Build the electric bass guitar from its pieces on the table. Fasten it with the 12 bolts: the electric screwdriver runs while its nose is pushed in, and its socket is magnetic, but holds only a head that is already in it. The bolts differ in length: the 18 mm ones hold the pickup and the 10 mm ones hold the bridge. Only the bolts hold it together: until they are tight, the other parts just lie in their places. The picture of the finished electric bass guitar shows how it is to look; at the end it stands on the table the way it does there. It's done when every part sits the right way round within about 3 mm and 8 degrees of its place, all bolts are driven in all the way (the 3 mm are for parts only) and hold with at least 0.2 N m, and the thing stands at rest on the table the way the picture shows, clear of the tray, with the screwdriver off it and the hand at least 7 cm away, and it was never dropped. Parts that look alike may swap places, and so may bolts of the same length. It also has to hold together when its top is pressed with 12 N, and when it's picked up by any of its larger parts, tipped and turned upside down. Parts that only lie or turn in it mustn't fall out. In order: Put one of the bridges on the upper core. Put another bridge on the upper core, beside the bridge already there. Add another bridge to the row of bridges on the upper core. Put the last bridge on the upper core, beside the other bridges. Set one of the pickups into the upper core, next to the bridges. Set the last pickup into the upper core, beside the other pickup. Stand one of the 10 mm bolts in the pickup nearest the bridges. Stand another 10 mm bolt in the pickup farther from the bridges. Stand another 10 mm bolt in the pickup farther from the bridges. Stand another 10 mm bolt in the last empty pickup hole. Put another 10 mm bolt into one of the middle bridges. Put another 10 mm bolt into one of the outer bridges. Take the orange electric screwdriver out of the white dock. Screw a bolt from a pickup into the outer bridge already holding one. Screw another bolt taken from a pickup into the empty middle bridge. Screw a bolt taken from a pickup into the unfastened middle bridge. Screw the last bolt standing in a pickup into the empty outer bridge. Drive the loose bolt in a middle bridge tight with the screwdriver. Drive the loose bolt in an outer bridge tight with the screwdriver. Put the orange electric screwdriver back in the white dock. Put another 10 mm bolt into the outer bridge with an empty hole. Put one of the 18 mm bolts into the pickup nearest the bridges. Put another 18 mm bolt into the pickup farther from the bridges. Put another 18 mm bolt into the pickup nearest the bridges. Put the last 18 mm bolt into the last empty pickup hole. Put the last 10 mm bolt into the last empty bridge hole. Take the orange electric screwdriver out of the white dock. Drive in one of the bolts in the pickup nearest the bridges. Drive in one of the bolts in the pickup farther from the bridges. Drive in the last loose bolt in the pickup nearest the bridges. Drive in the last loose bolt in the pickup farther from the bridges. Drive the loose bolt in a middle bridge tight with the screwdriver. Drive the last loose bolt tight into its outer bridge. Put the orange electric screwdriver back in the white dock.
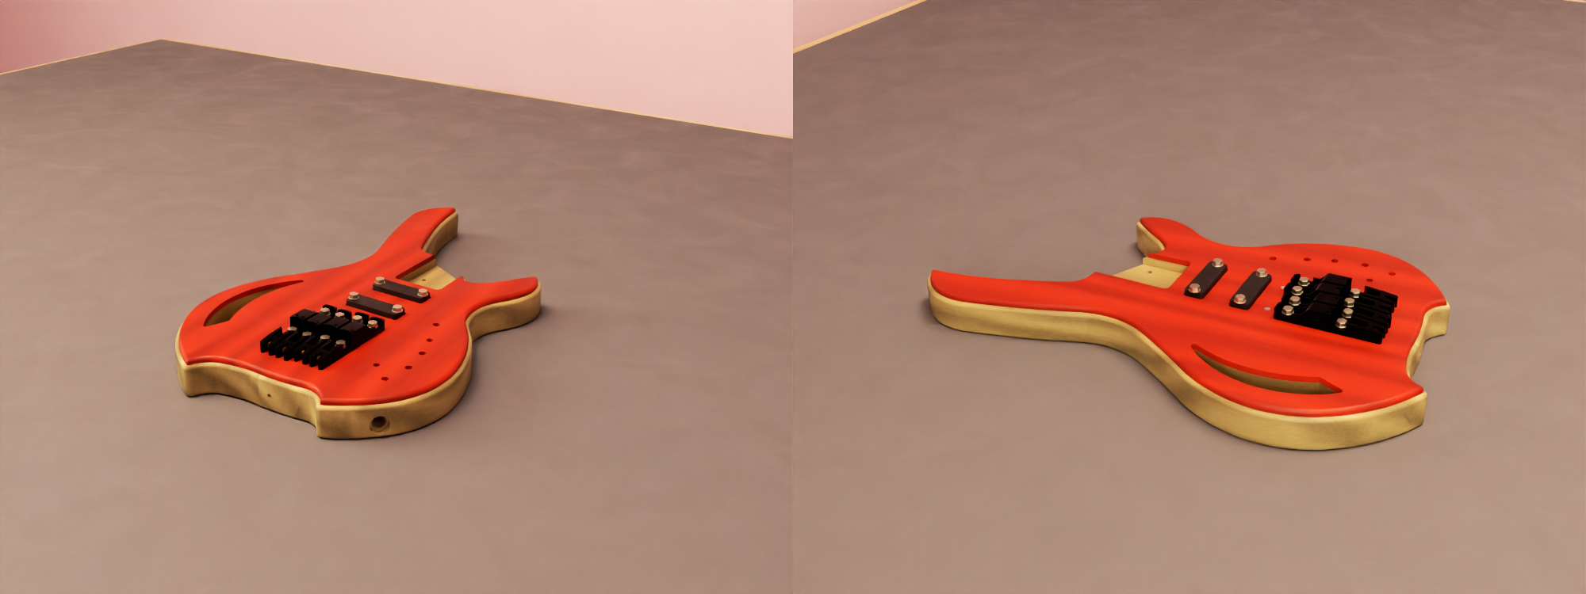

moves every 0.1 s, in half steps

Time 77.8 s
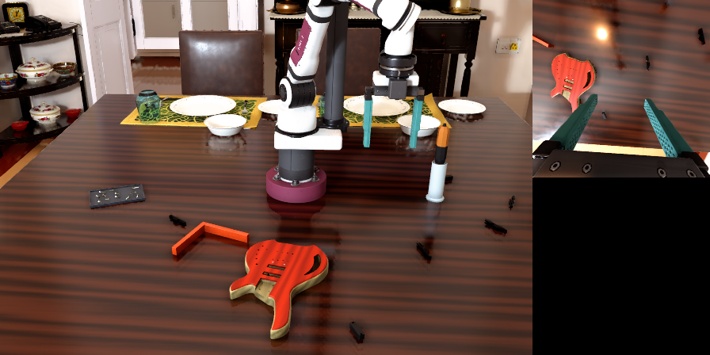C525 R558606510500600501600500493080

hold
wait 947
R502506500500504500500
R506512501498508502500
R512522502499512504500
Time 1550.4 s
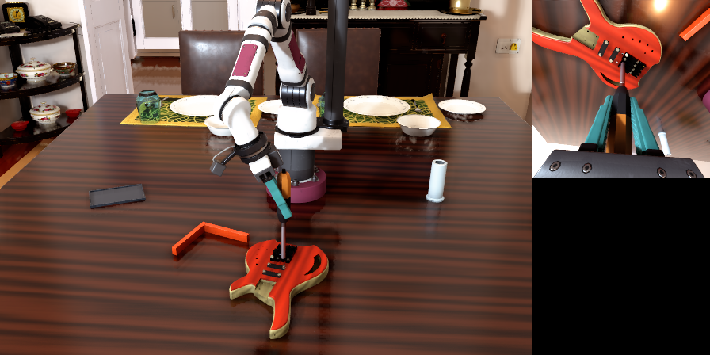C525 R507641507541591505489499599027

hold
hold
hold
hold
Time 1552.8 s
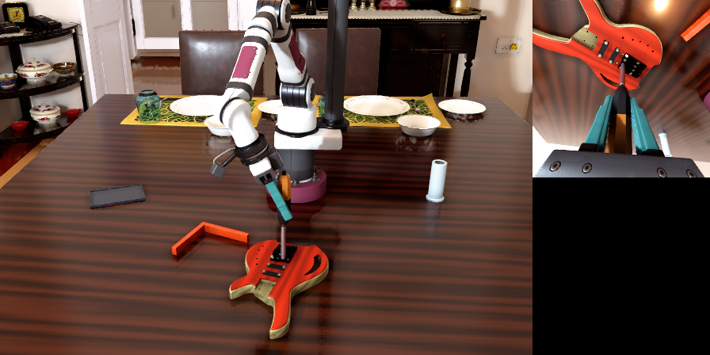C525 R507643507541591505489499599027

hold
hold
hold
hold
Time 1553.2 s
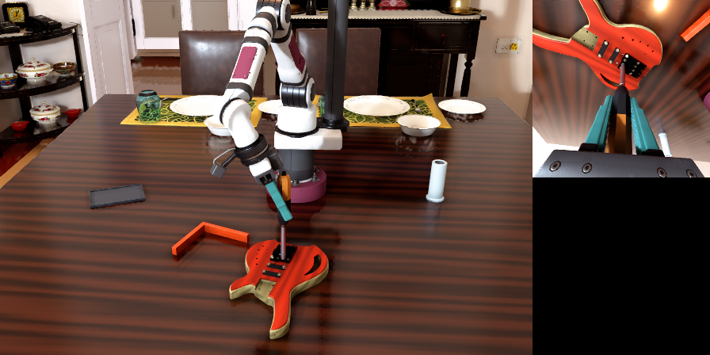C525 R507643507541591505489499599027

hold
hold
R500508502
hold
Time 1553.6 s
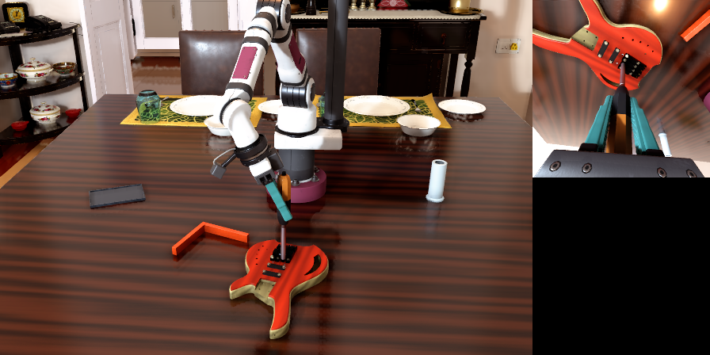C525 R507643507541591505489499599027

R500508500
hold
hold
hold
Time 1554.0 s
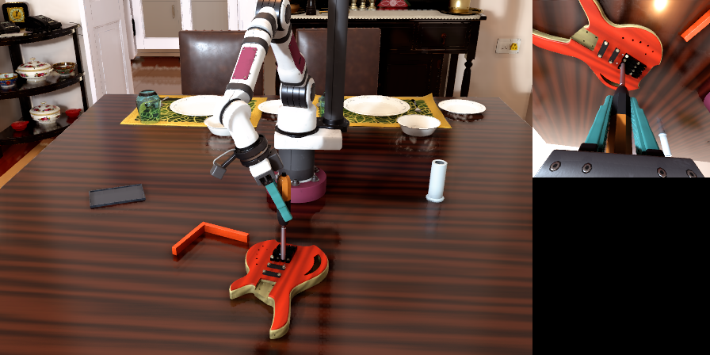C525 R507643507541591505489499599027

R500508502
hold
hold
hold
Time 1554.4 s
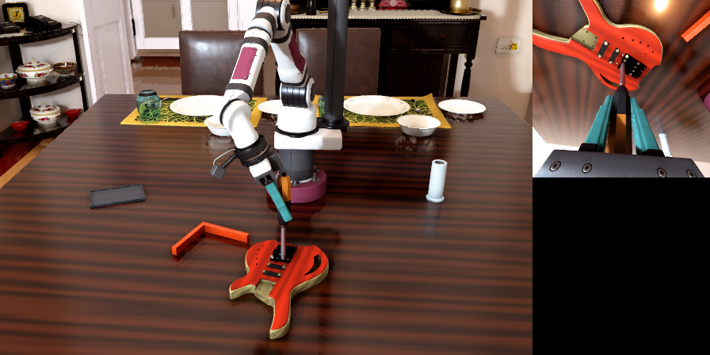C525 R507643507541591505488500599027

R500508500
hold
hold
R500508502
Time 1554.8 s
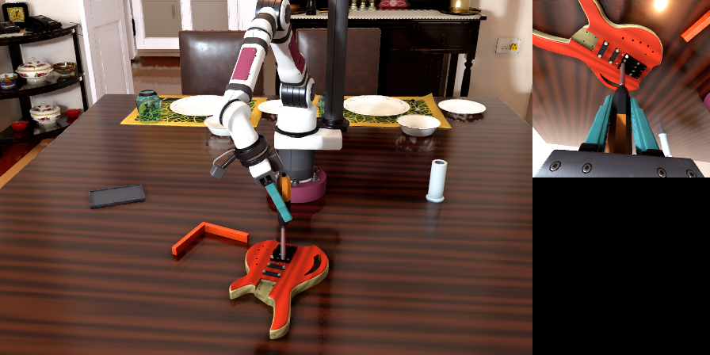C525 R507643507541591505489499599027

hold
hold
R500510500
hold
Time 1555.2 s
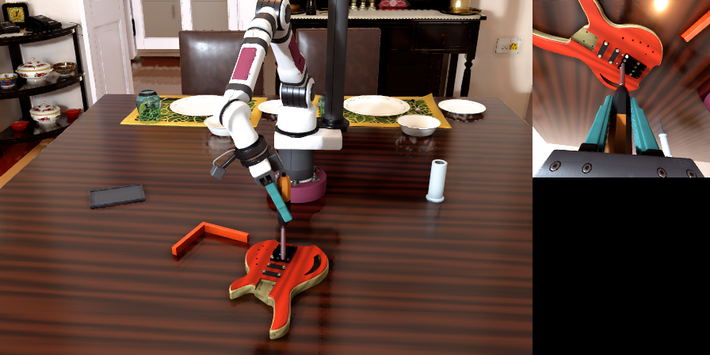C525 R507643507541591505489499599027

hold
hold
hold
hold
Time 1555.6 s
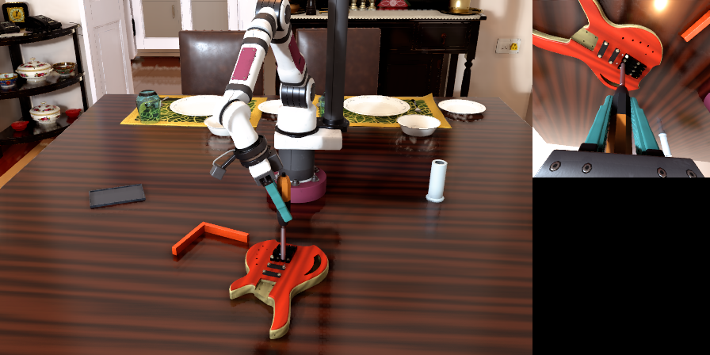C525 R507643507541591505489499599027

hold
hold
hold
hold
hold
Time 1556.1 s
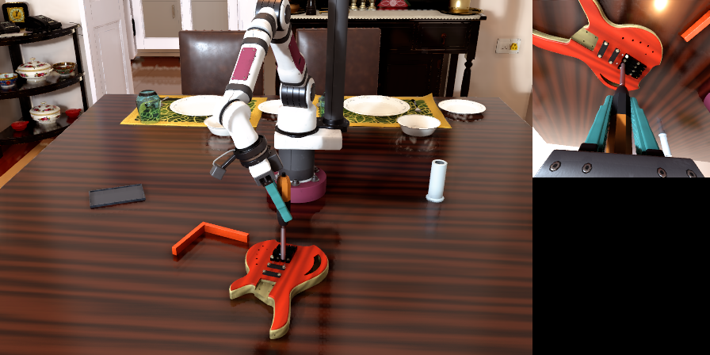C525 R507643507541591505489499599027

hold
hold
hold
hold
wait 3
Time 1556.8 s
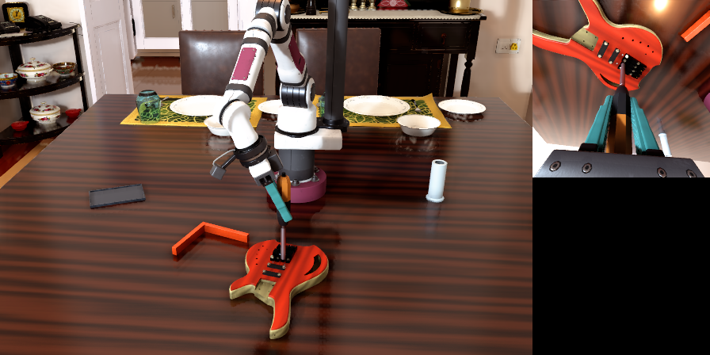C525 R507643507541591505489499599027

hold
hold
hold
hold
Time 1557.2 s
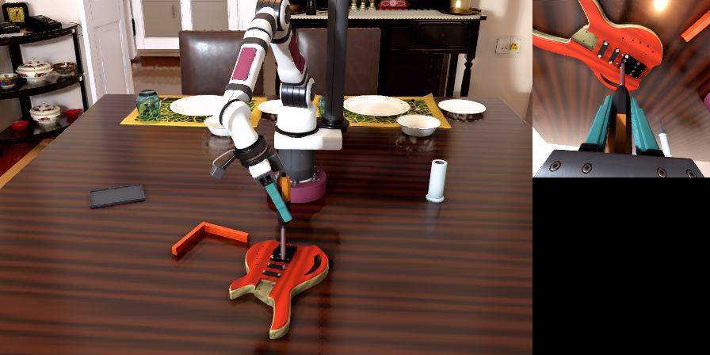C525 R507643507541591505489499599027

hold
hold
hold
hold
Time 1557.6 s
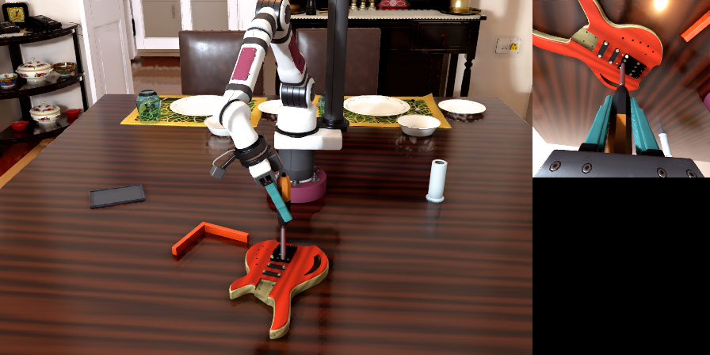C525 R507643507541591505489499599027

hold
hold
hold
hold
hold
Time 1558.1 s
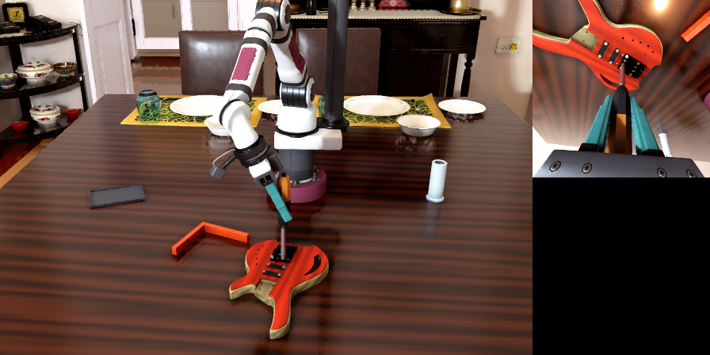C525 R507643507541591505489499599027

hold
hold
hold
hold
